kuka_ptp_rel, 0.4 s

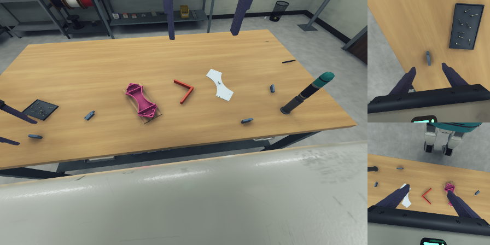R joints 114 21 -75 83 -69 115 -111, 432 -89 409, 0 0 -100, 0 100 0, 128. L joints 73 72 -82 56 -90 81 59, 438 632 73, -1 0 -100, 97 -24 -1, 88. Torso joints 346. Base. Head -7 60. Camera 136 -8 537, 49 -6 -87, -12 -99 0

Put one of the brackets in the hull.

R: PTP_REL {A1 0.00, A2 0.03, A3 0.01, A4 0.05, A5 0.01, A6 -0.01, A7 0.03}
L: PTP_REL {A1 -2.73, A2 -0.86, A3 -0.47, A4 -0.92, A5 0.67, A6 -3.30, A7 -0.14}
L: GRIP(51.7)
